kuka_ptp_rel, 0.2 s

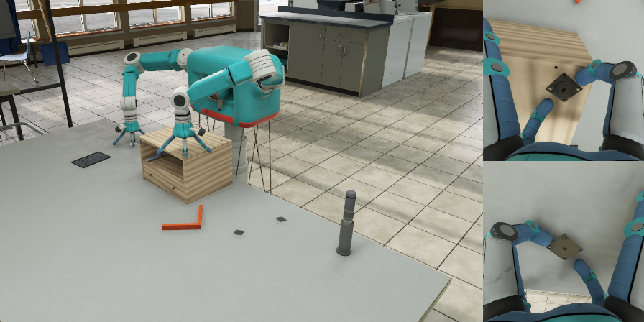R joints 46 79 -75 117 -110 63 -4, 344 -380 764, 0 0 -100, -55 -83 1, 39, tips 0 -26 112, 95 0 109, 0 26 111, -95 0 110. L joints 106 57 -109 95 -69 66 102, 495 243 954, 0 0 -100, 60 80 0, 38, tips 0 26 111, 90 0 114, 0 -26 111, -96 0 109. Torso joints 430. Base. Camera 1349 1373 1588, -64 -63 -43, -70 71 0

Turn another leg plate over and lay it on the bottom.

R: PTP_REL {A1 -0.36, A2 -0.25, A3 -0.16, A4 -0.30, A5 -0.56, A6 -0.48, A7 -0.05}
R: GRIP(38.8)
L: GRIP(38.7)
